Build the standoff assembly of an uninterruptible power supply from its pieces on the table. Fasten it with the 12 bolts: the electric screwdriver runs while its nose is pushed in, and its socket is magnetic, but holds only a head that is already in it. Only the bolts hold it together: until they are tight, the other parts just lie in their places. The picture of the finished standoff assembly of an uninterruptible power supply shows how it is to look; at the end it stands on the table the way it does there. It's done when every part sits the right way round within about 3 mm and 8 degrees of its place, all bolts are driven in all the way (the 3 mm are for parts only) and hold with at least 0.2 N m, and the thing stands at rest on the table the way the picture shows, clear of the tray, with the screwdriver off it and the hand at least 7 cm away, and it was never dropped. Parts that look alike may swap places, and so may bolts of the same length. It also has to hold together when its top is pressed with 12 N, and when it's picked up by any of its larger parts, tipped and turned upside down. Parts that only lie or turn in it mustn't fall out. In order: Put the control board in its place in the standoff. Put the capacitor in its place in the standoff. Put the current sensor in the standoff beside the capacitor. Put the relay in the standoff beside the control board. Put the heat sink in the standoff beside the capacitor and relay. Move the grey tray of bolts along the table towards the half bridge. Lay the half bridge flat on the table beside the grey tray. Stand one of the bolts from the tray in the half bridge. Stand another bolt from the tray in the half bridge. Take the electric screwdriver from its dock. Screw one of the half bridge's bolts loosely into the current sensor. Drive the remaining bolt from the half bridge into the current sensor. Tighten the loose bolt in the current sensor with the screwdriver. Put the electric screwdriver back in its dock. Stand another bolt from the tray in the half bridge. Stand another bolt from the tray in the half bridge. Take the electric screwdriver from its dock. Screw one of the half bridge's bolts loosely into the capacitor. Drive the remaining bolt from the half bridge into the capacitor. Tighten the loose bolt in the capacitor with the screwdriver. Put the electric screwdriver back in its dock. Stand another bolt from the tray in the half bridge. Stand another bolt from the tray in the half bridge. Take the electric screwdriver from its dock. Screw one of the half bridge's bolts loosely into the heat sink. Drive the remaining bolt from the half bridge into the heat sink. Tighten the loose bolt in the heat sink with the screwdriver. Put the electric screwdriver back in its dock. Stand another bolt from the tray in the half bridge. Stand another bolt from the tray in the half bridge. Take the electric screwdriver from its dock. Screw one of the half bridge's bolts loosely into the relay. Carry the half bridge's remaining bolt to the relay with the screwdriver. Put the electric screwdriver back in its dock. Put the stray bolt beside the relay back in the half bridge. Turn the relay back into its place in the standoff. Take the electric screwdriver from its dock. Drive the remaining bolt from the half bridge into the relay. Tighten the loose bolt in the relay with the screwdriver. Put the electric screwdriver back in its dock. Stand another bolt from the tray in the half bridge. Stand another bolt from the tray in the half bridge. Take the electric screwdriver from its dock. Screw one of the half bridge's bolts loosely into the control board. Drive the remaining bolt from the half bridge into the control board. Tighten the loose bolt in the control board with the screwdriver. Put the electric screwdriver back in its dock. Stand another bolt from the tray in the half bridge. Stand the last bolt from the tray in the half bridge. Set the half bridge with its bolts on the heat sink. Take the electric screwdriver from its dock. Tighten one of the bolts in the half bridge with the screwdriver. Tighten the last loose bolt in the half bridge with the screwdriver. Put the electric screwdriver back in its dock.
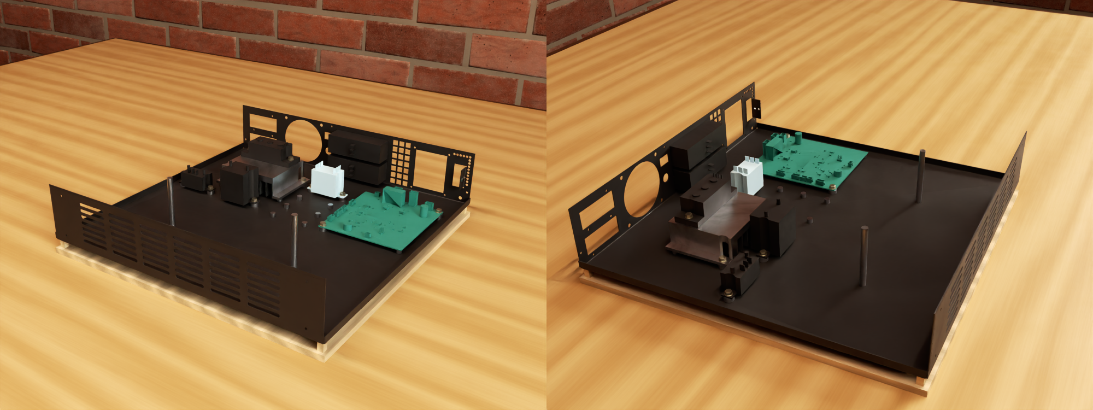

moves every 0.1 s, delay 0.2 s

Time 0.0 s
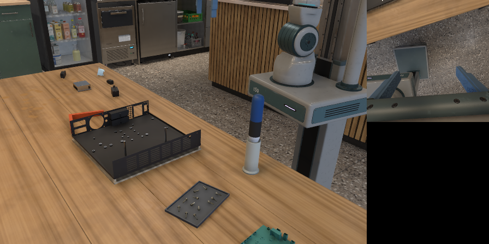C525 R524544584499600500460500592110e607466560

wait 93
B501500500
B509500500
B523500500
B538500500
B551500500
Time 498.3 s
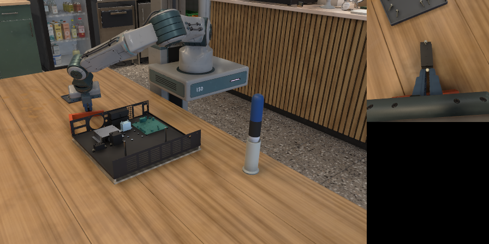C525 R408631555491588547596494529006e490544506

R500501501
R501502500
R500503501
hold
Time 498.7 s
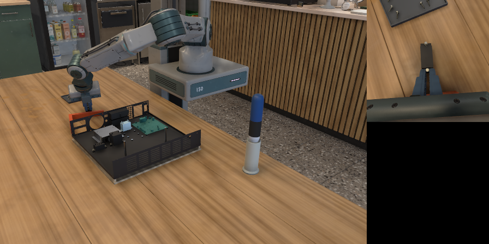C525 R407632556491588547596494529006e489543507

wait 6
R500502500
R500501500
R500500500
R500499500
R501498499
hold
R501500498
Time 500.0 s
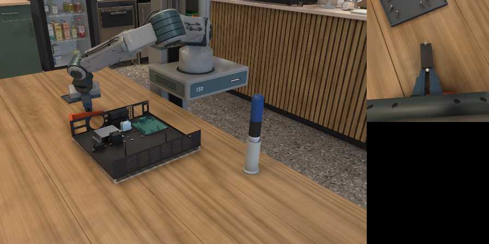C525 R407632556491588547596494529006e489543507

hold
R501502499
R500503500
hold
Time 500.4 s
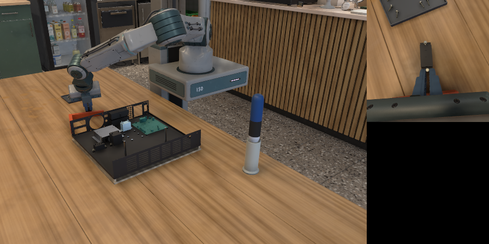C525 R408631556491588547596494529006e490543507

R500503500
hold
hold
hold
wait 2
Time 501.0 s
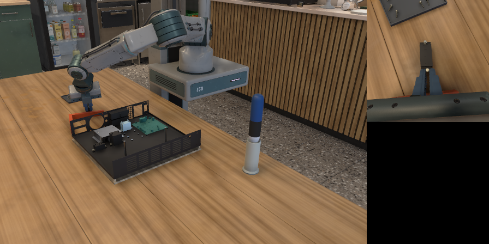C525 R408632555490587548596495529006e490544506

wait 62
R500501500
R500498500
R499494500
R499490500
R499490500
R499493500
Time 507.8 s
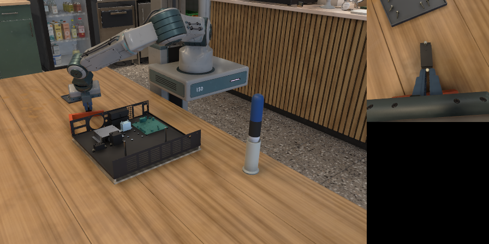C525 R408630556491588547596494529006e490543507

hold
hold
hold
R500500500
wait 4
